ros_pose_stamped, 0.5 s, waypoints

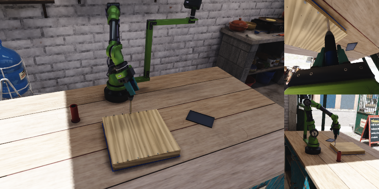R 269 9 198, 36 36 -86, -71 71 0, 36. Camera 1088 -319 751, -76 35 -55, 39 92 5
pose: {position: {x: 0.2690, y: 0.0091, z: 0.1977}, orientation: {x: -0.368, y: 0.892, z: 0.102, w: 0.244}}
gripper: {position: 0.0357}

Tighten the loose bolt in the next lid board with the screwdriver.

pose: {position: {x: 0.2687, y: 0.0012, z: 0.2016}, orientation: {x: -0.368, y: 0.892, z: 0.102, w: 0.244}}
gripper: {position: 0.0000}
